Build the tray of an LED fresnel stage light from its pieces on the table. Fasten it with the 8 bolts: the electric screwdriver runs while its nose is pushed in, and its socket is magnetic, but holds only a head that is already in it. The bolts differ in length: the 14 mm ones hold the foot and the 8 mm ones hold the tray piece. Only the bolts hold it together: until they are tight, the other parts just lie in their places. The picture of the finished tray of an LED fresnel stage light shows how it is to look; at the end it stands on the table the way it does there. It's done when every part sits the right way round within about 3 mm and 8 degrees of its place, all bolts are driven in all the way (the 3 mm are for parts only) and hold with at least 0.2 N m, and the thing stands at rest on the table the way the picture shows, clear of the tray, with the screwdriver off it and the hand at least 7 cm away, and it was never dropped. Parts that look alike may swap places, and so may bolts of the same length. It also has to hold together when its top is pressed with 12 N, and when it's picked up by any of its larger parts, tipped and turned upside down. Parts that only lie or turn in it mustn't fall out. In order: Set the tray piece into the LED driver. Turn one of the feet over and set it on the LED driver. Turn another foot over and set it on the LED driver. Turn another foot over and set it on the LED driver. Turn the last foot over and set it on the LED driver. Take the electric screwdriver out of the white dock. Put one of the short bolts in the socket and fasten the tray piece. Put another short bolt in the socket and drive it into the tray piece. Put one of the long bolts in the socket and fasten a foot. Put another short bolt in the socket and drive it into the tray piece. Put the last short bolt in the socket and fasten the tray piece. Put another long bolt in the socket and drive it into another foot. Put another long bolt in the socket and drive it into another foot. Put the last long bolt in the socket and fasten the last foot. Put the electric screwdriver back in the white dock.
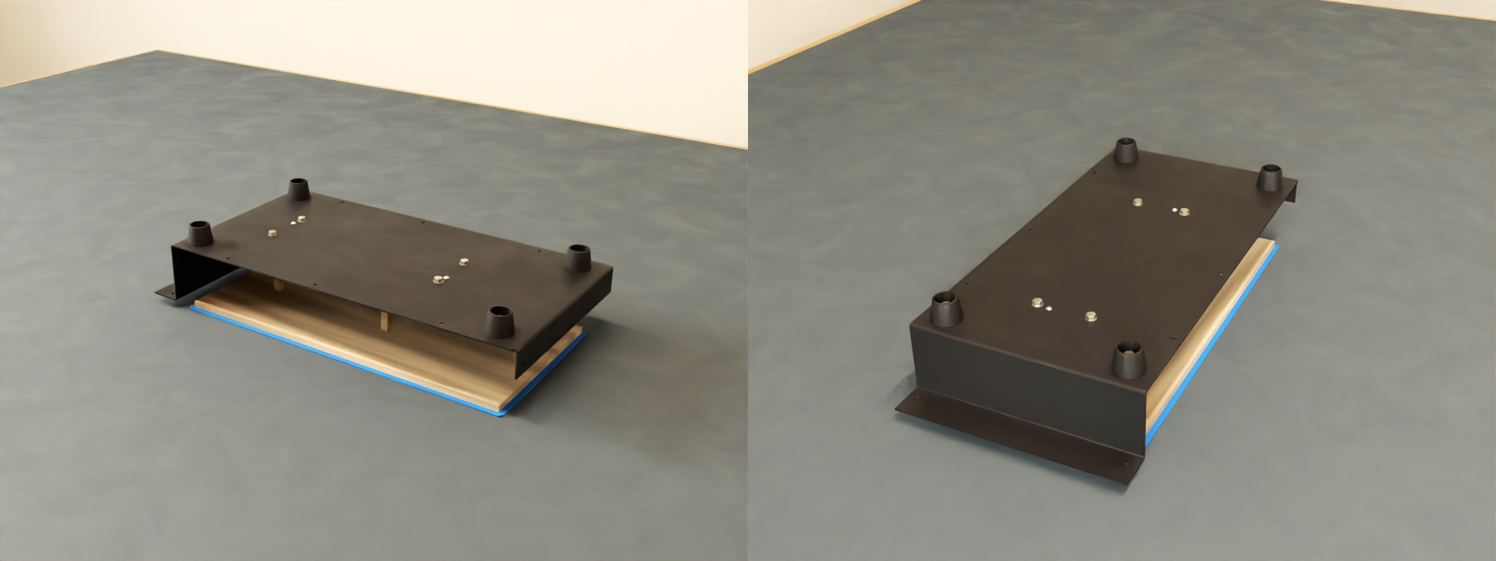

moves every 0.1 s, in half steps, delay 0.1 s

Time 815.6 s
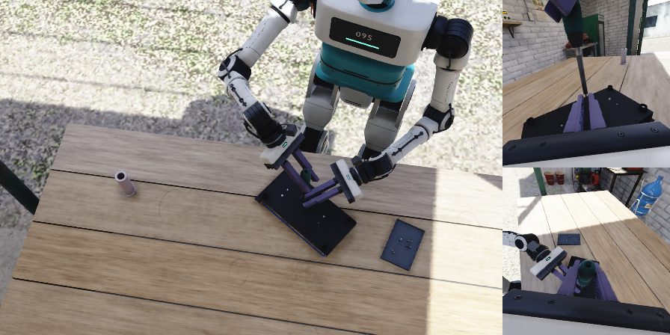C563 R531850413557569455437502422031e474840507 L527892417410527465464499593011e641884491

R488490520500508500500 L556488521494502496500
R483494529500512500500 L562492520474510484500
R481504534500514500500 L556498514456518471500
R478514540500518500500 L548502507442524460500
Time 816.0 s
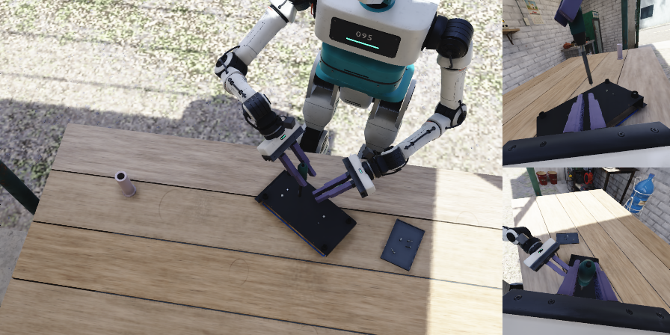C563 R528849419553569450430502428031e470842513 L539890421411531466471520594011e655882492

R477520543500518500500 L542504503433530455500e567462446
R480524539500516500500 L541506502430534455500
R482528531502514499500 L545510500432538454500
R485528523502510499500 L545510500434540453500
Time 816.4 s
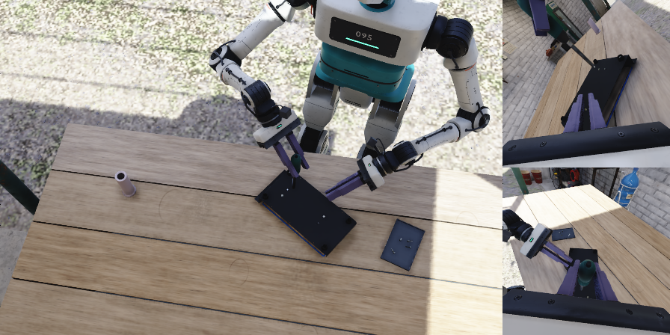C563 R523855427546569444422502438031e466847525 L548890421416544468508568572011e669872480

R488526517500506500500 L543508501436542454503
R494526510 L541508502437546455500
R498522505 L541510502440550456500
R499512503 L541510502443552457496
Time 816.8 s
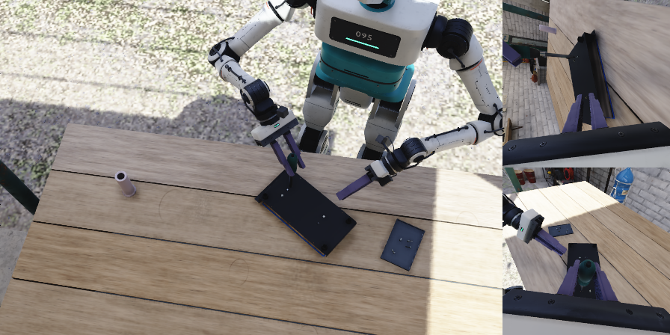C563 R522860429545569442420502440031e465849529 L556892422423556470548582531014e677863471

L542510499443554457500
R500498500500502500500 L542508499444556459500
L542508499446560460506
L541508497448562459500
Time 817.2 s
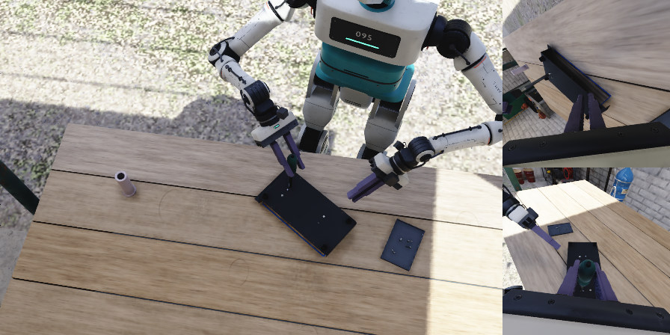C563 R521861429544569442419502441031e465850530 L565893422431567474572563472010e683849463

L539510494451564460500
L538510492453566461500
L540510491453568461500
L539508489456570462500
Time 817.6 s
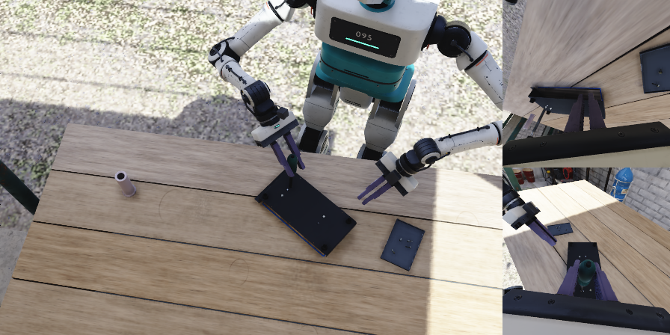C563 R522861429544569442419502441031e465850530 L573895421442578478559522422010e685839457

L538508486460572464500
L537508484462574465500
L538508481464576464500
L535508480468578467500
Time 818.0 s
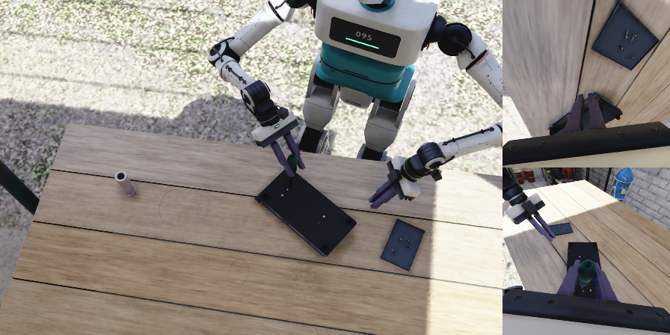C563 R522861429544569442419502441031e465850530 L583898418455588483501481402010e685833453

L533508481470580468503
L533508477471580470500e484484481
L532508475474582471500
L530508471478584471500
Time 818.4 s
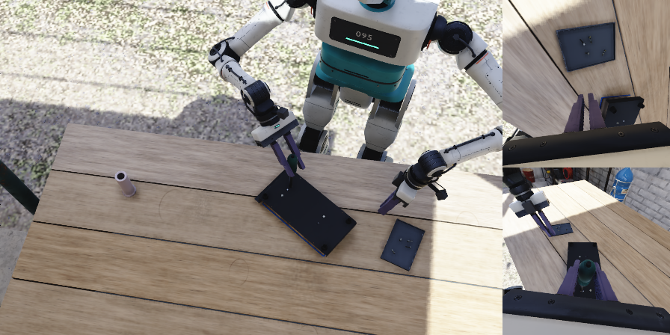C563 R522861429544569442419502441031e465849530 L590900413467594488441469426013e682830450

L529508470481584471496
L529506468482584473500
L531506469485586474500
L530506471490588476505
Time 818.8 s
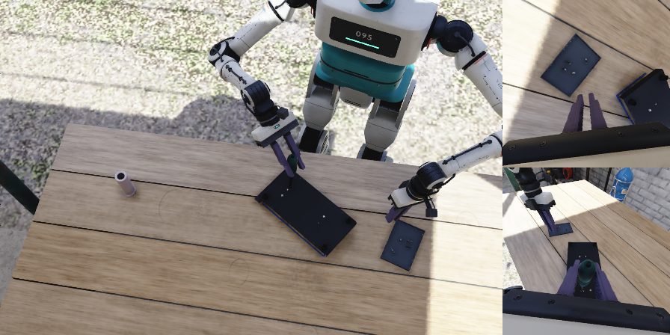C563 R522861430544569442419502441031e465849530 L598901407481598492404480481009e676829445

L530506471493588477500
L529508472495588478500
L526512476499584480500
L523520479501574484500e471494483
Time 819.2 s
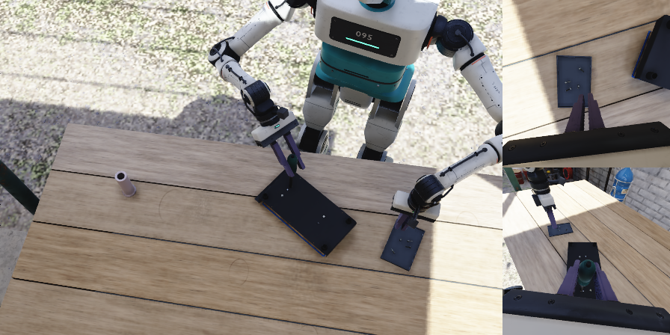C563 R522861430544569442419502441031e465849530 L604903401493600497408494538008e671828442

L518526482500558487500
L512534487501532493500
L505538493
L501524497
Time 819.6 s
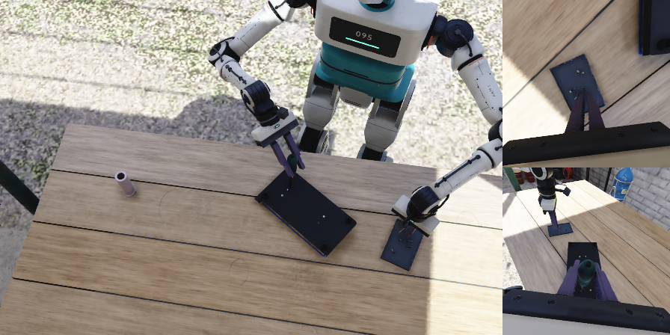C563 R522861430544569442419502441031e465849530 L607909397500600500426500567008e666828439

hold
hold
hold
hold
hold
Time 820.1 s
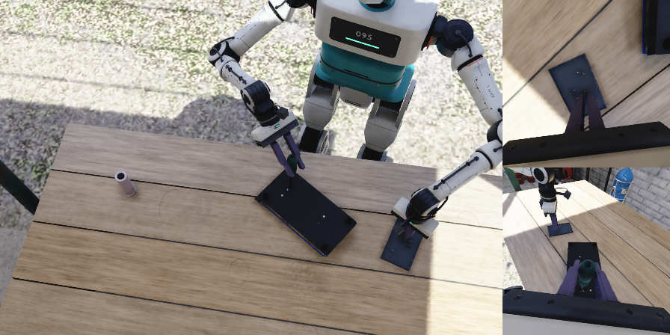C563 R522861429544569442419502441031e465849530 L607911397500600500426500567008e665830440

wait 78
R498500501
R496502502
R495504503
R496504502
R499504503
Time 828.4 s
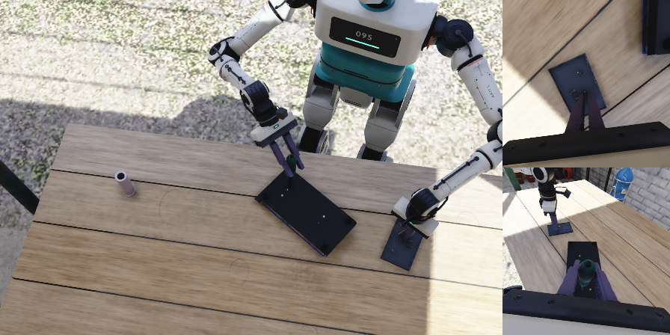C563 R521862430544569442420502441031e465850531 L607911397500600500426500567008e665830440

R499504503
R498504501
R500504500
hold
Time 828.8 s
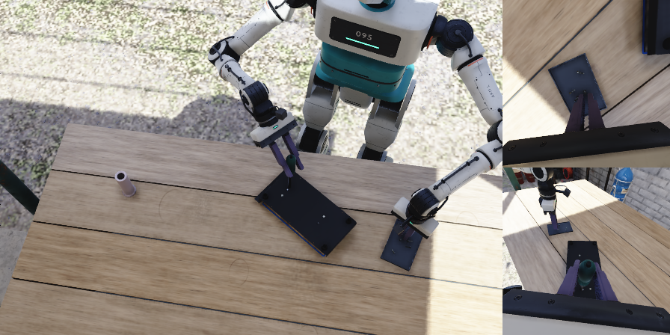C563 R521863430544569442419502441031e465850531 L607911397500600500426500567008e665830440

R501502502
R501502502
R500498500
hold
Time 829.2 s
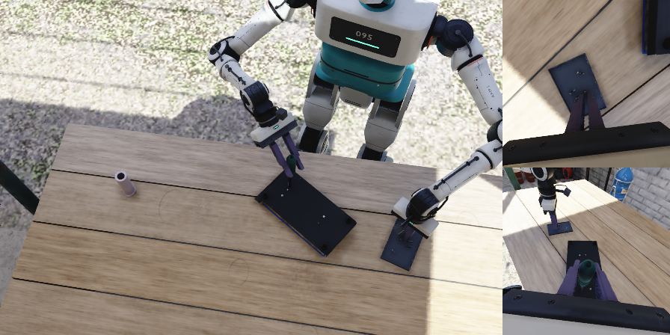C563 R521863430544569442419502441031e465850532 L607911397500600500426500567008e665830440

R500498500
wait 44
R500500500
R500502500
hold
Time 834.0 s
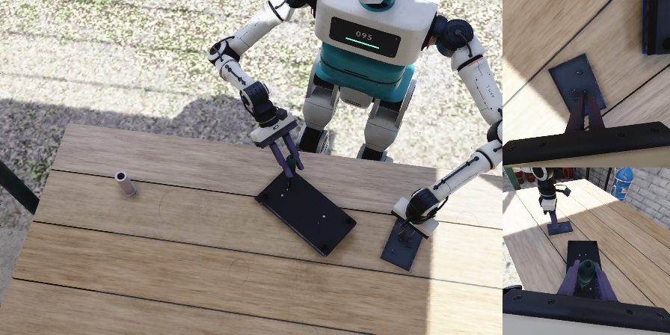C563 R521863430544569442419502441031e465850531 L607911397500600500426500567008e665830440

R502502499
R503502501
R502500504
R497500504
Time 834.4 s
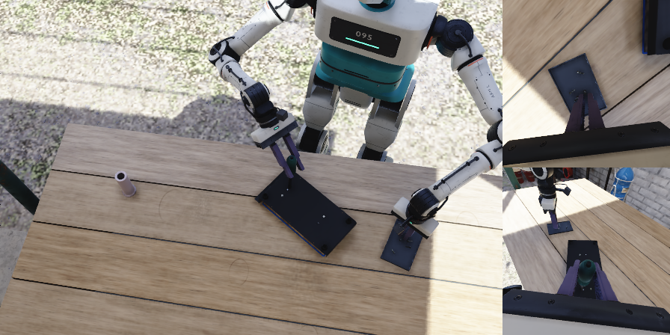C563 R521864430544569442419501441031e465851532 L607911397500600500426500567008e665830440

hold
R496502500
R497502499
R499502498
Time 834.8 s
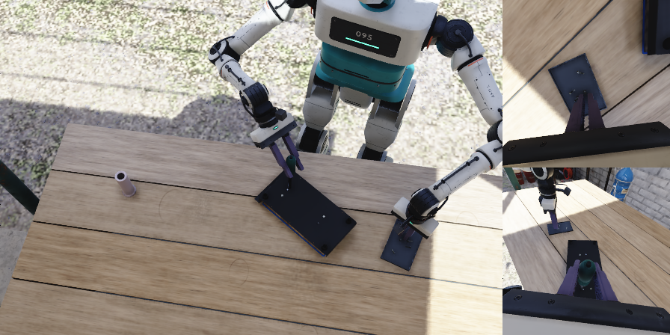C563 R521864430545568442420502441031e465851532 L607911397500600500426500567008e665830440

R501502497
hold
R500500500
hold
hold
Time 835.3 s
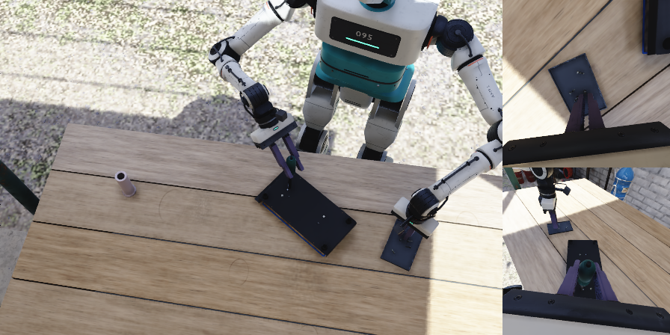C563 R521864430544569442420502441031e465851532 L607911397500600500426500567008e665830440

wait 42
R500502500
R500508500
R500512500
R500514500
R500512500
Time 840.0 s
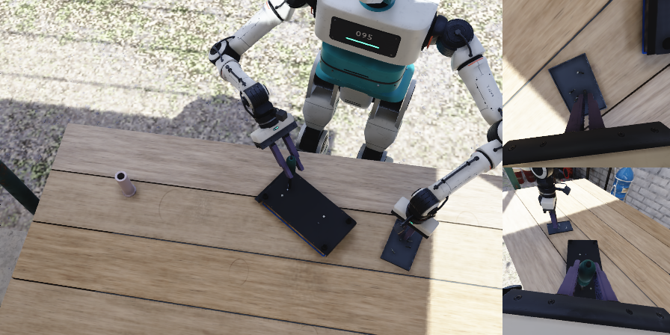C563 R521865430544569442419502441031e465851532 L607911397500600500426500567008e665830440

R500514500
hold
hold
R500512500
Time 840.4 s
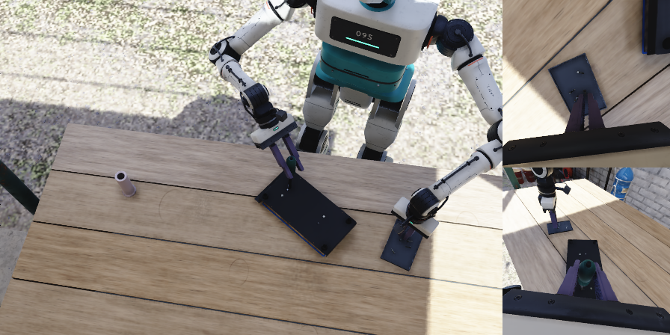C563 R521865430544569442419502441031e465851532 L607911397500600500426500567008e665830440

hold
hold
R500514500
hold
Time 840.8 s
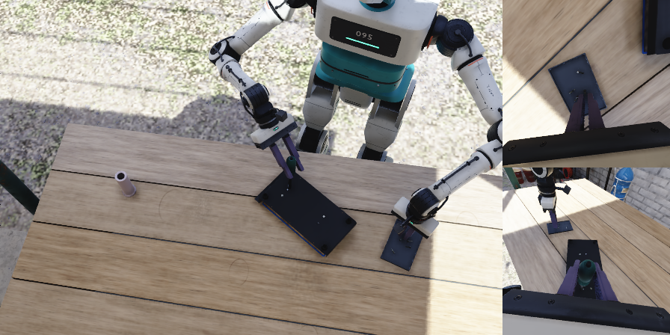C563 R521865430544569442420502441031e465851533 L607911397500600500426500567008e665830440

hold
hold
hold
hold
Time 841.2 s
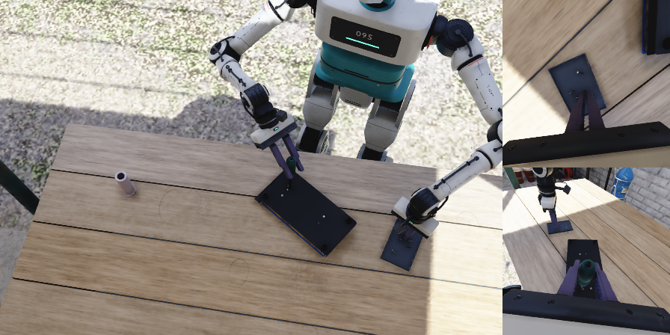C563 R521866430544569442420502441031e465851533 L607911397500600500426500567008e665830440

hold
R500514500
hold
hold
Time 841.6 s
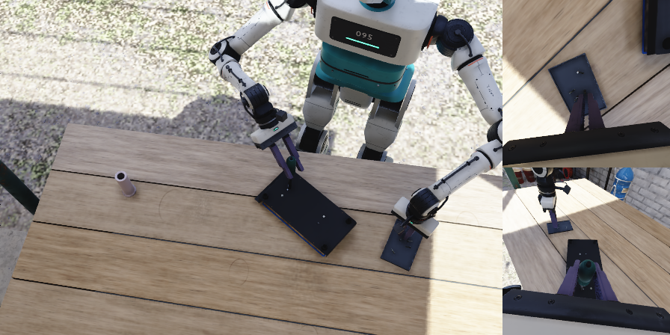C563 R521866430544569442420502441031e465851533 L607911397500600500426500567008e665830440

hold
hold
hold
R500514500
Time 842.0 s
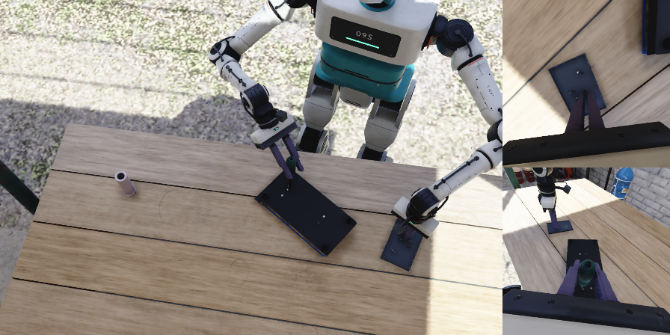C563 R521866430544569442420502441031e465851533 L607911397500600500426500567008e665830440

hold
hold
hold
hold
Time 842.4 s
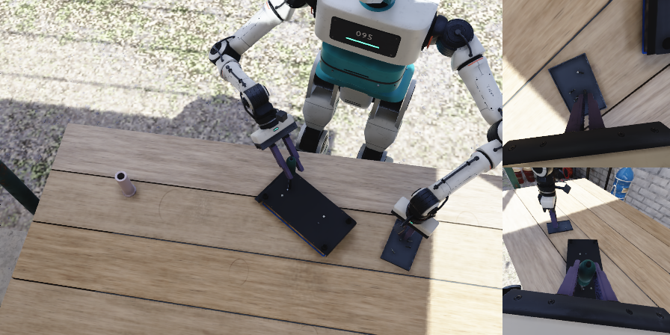C563 R521866430544569442420502441031e465851533 L607911397500600500426500567008e665830440

hold
hold
hold
hold
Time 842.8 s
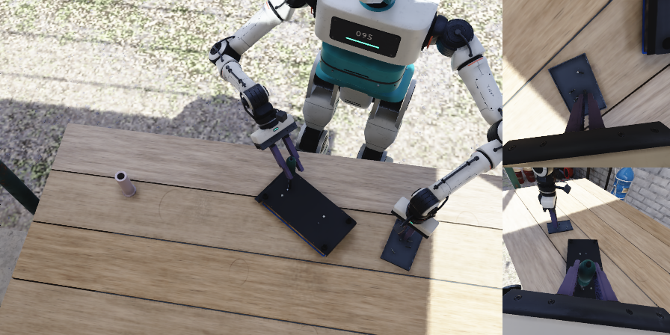C563 R521866430544568442420502441031e465851533 L607911397500600500426500567008e665830440

hold
hold
hold
hold
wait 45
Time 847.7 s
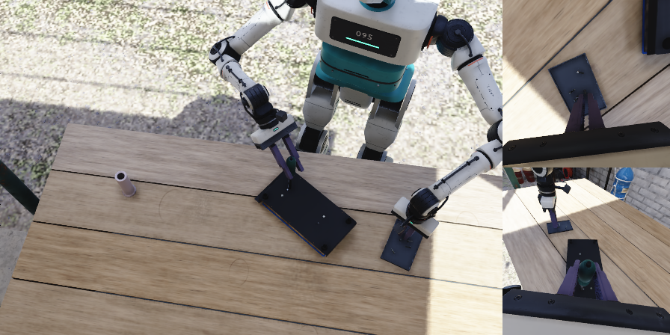C563 R521866430544568442419502441031e465851533 L607911397500600500426500567008e665830440

hold
hold
hold
hold
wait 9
